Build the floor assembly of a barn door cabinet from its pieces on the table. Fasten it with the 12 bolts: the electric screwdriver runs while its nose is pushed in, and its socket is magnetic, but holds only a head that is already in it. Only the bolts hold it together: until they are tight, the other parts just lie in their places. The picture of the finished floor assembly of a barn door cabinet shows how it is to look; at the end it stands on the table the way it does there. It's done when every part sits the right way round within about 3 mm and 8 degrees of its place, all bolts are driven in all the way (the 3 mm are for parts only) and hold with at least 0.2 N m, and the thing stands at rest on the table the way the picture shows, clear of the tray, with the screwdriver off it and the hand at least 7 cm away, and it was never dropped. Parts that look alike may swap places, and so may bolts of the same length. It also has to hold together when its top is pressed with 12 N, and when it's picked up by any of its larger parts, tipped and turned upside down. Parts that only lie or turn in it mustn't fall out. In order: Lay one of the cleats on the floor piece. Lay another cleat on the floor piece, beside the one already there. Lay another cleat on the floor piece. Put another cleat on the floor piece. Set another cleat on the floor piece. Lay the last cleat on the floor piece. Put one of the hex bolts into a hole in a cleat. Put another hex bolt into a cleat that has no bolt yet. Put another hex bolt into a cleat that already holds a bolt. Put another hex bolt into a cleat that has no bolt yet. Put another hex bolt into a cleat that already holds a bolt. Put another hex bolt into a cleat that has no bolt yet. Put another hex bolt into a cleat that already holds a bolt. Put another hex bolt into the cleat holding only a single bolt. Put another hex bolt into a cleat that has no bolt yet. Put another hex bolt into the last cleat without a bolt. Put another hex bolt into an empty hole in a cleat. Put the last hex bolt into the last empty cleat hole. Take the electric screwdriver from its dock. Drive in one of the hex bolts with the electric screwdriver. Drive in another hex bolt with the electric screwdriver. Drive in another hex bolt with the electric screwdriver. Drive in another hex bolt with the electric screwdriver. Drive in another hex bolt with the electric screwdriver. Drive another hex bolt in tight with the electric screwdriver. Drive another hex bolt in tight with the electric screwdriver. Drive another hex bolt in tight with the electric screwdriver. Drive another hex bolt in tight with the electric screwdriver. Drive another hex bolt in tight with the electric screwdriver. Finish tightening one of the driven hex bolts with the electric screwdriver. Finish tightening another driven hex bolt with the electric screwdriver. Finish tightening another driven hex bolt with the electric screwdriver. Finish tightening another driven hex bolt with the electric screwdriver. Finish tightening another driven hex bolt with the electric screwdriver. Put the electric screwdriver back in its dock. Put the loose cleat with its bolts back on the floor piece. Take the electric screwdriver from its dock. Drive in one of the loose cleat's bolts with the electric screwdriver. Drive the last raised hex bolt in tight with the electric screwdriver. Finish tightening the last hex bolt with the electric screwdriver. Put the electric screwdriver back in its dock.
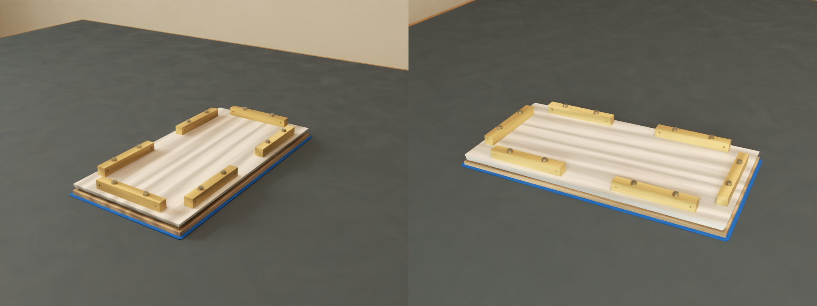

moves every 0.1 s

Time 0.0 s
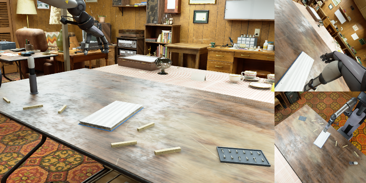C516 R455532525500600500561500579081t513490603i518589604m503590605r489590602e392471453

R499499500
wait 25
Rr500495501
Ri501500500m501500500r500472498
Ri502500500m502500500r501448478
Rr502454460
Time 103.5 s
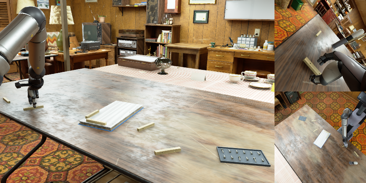C516 R374599552501600501447500585038t513513604i520564605m506563605r492534555e408500487

R495507498t500504500i500495500m500495500
R494508498500499500500t500504500i500497500
R493508498
R494506499t500503500m500498500
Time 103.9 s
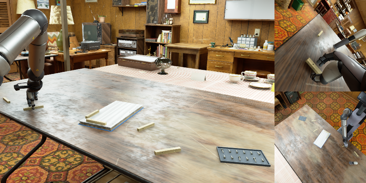C516 R373601551500600500446500584031t513517604i520561605m506560605r492534555e409502488

Rt500507499i500497499m499496499r500500498
R498502499t500510498i500495499m499495498
Rt500499500i500501500m500502500r500500499
Ri500502501r500500502
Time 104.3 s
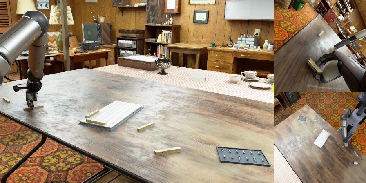C516 R372602551500600501446500584024t513522603i520559605m505558604r492534554e409503489

Rr500500502
Rt500502501i500496501m500496501
Ri500495500m500496501
Rt500504500i500494499m500495500
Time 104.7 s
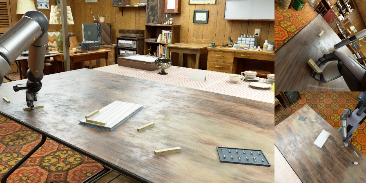C516 R372602551500600501446500584023t513521604i520556606m505557606r492534556e409503489

Rt500505500i500494500m500494500
Ri500495500m500494500
Ri500496500m500495500
Rt499504500i500494500m500494500
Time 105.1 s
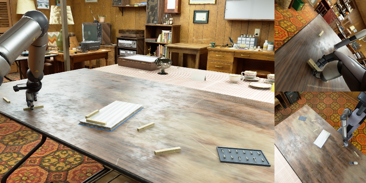C516 R372602551500600501446500584013t513525604i520551605m505551606r492534556e409503489

Rt499504500m500494500
Rt500504500i500494500m500494500
Rt500502499i500498499m500498499
Rt501507498i499497499m500497498r500500499
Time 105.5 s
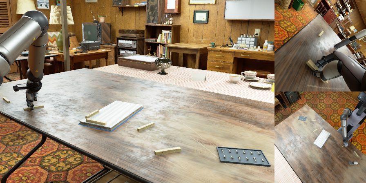C516 R372602551500600501446500584009t512526605i520547606m506547606r492534556e409503489

Rt501512496i499496498m499496497r500500497
Rt501513496i499495498m499495497
Ri499494497m499494497
Rr500500498
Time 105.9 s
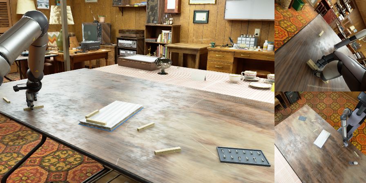C516 R372602551500600500446500584007t512528604i520547605m505547605r492534553e409503489

Ri499494498r500500498
Rr500500498
Rr500500498
Rr500500498
Rr500500498
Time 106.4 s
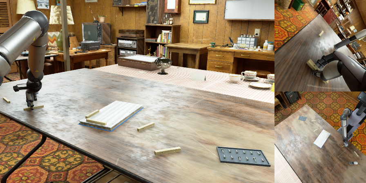C516 R372602551500600501446500584007t512528604i520547605m505547605r492534550e409503489

Rr500501498
R500496500500501500500
R500493500500502500500r500501499
R501489499500505500500r500501499
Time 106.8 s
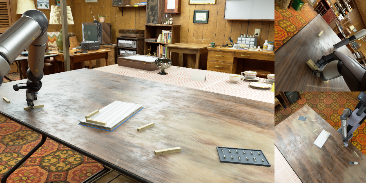C516 R372601551500600500447500585007t512528604i520547605m505547605r492535548e409502489

R502486498500509500500
R506485498500515500500
R509486497500520500500e508492490
R513488496500523500500
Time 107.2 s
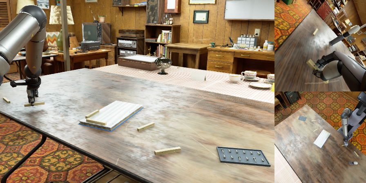C516 R374597550500600501461500592007t512528604i520547605m505547605r492536547e409499486

R517489493500524500500
R522490491500525500500
R525491489500525500500
R529492488500525500500
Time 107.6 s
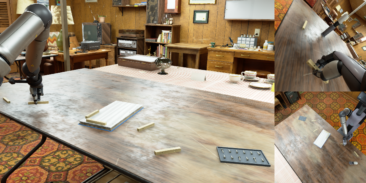C516 R381594548500600500487500599007t512528604i520547605m505547605r492536547e415497482

R533493487500525500500i498493498
R537494486500525499500
R540494486500525499500e516495484
R543495485499525499500t502512496
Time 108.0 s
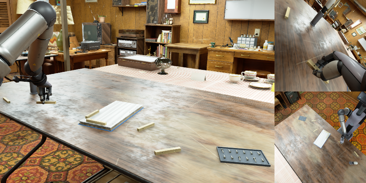C516 R391592544501600500510499599007t512527604i519547606m505547605r492536547e420496477

R546495484499525500500
R548495483500525500500
R549496482500525500500
R550496482500525500500
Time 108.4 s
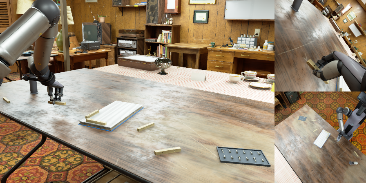C516 R405591539500600500537500593007t512528604i519547606m505547605r492536547e425494471

R552496482500525500500
R553497482500525499500
R553498481500525499500i499493497e515500482
R553499481499525499500
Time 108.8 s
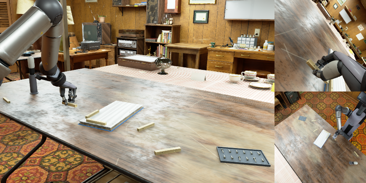C516 R424590532500600500563500578007t512528604i520547606m505547605r492536547e429493465

R553500481499525500500
R553500482500525500500
R552500481500525500500t501512497
R551500481500525499500
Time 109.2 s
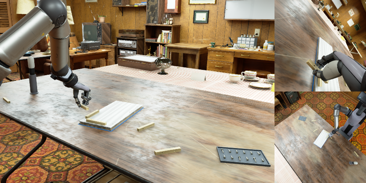C516 R440590527500600500581500558007t512527604i520546605m505547605r492536547e433493460

R550501482500525499500m500495498
R548502483500525499500
R547502483500525500500
R545502484500525500500t502512496
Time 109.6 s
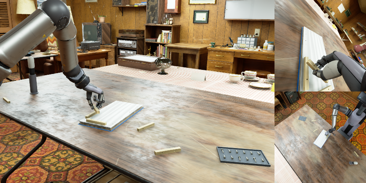C516 R456591521500600500594500534007t512528605i520546605m505547606r492536547e436495458

R543502485500525500500
R540503486499525499500
R536504487499525499500
R533504487499525499500
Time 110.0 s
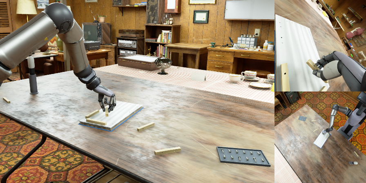C516 R468592517500600499600500508007t512528604i520546605m505547606r492536547e439498458

R529504488500525500500
R525504490500525500500
R521504493500525500500
R516504495500524499500
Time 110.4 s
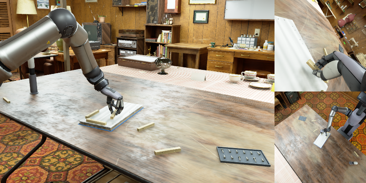C516 R476594514499600499599501484007t512528604i520546605m505547606r492536547e440501460

R512504496500523499500
R508503497500520499500
R504503498500515500500
R502501499500510500500
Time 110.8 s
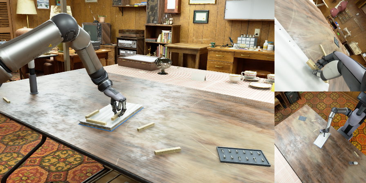C516 R480595513500600499592500461007t512528604i520546605m505547606r492536547e441505464

hold
R500499500
hold
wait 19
R499500500
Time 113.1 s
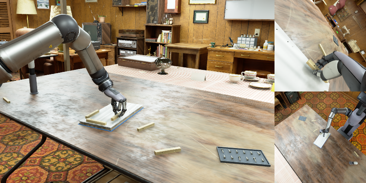C516 R480595513499600499591500458007t512528604i520546605m505547606r492536547e441506464

R500504499500502500500
R501507498500504500500
R500508498
R500507499
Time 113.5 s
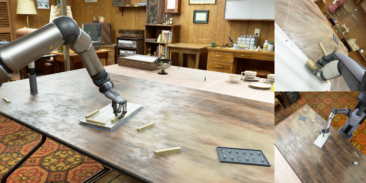C516 R481598512499600499589500455007t512528604i520546605m505547606r492536547e441507465

R499505499
R499503499
hold
hold
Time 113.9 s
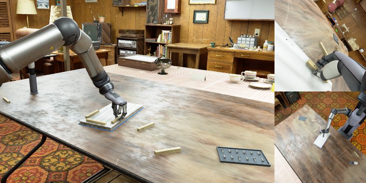C516 R481599512499600499589500455007t512528604i520546605m505547606r492536547e441508466

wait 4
R499500500
hold
hold
Rm500495498
hold
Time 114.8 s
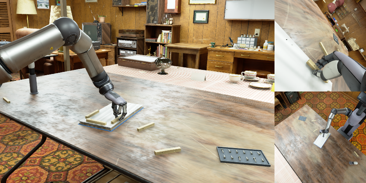C516 R481599512499600499589500455007t512528604i520546605m505547606r492536547e441508466

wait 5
R499499500500498500500
R499498499500497500500
R499498499500496500500
R499498499500496500500
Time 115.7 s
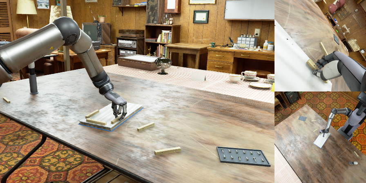C516 R480599512499600499590500457007t513528604i520546605m505547606r492536547e441508465

R500499500
R500499500500498499500
R500500500
hold
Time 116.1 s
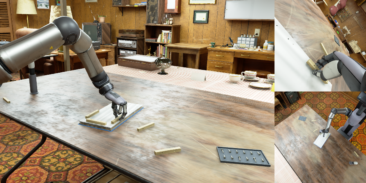C516 R481599512500600499591500459007t513527604i520546605m505547606r492536547e441507465

Rt501513496
hold
hold
hold
hold
hold
hold
hold
Rm500496498
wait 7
R500501500
Rt500507498i499496499m500498499
Rt500501500i500499500m500499500
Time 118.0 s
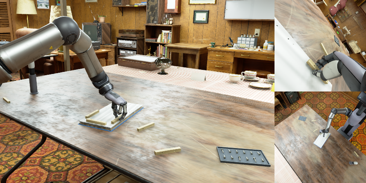C516 R481599512500600499591500459007t513527605i520547606m506547605r492536547e441508465

Rt500499500i500501500m500501500
Rt500498500i500503500m500503500
Rt500497500i500504500m500505500
Rt500493500i500509500m500510500r500499502
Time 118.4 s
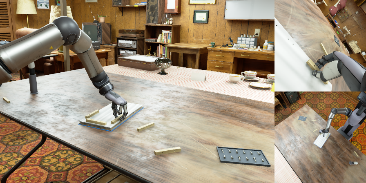C516 R481599512500600499591500459013t513525605i520550606m506550606r492536547e441508465

Rt500491500i500510500m500510500r500499504
Rt500490500m500507500r500499504
Rr500499505
Ri500501500r500499504
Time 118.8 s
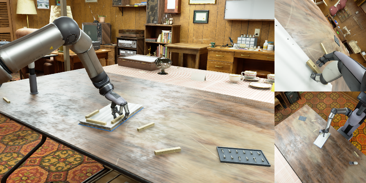C516 R481599512500600499591500459029t513517604i520559606m506559606r492534553e442508465

R498498500r500499503
R499494500r500500502
R502487499
R508476496t500502500
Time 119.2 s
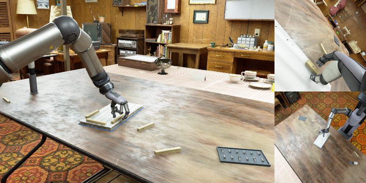C516 R481597512500600499591500459032t512514604i520559606m506559606r492534555e441507464

R513470494t500505500
R515470493t500505500
R513476494
R508485496
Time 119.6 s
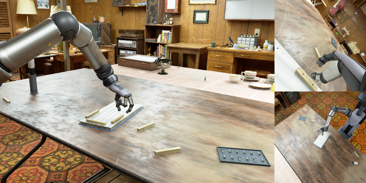C516 R486589510500600499591500459027t513519604i520559606m506559606r492534555e442504460

R504492498500500500500t500501500
hold
hold
hold
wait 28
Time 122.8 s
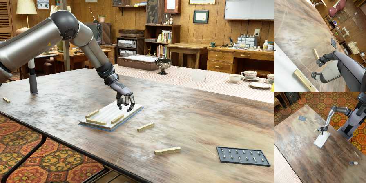C516 R487588509500600499591500460027t513520605i520559606m506559606r492534555e442503459

B500502500
B498508500
R498499501 B496518500
B494529500
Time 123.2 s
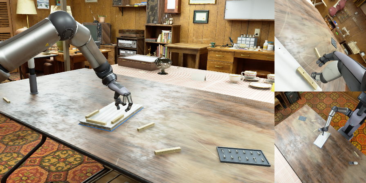C516 R483588511499600499591500459027t513520605i520559606m506559606r492534555e439503460

B492540500
B490549500
B488556500
B487562500
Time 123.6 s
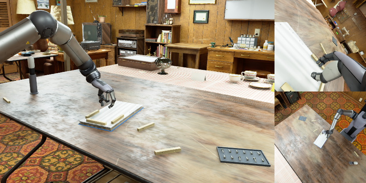C516 R463588521500600499591500460027t513520604i520559606m506559606r492534555e422503469

B487566500
B486569499
B486570499
B486568500
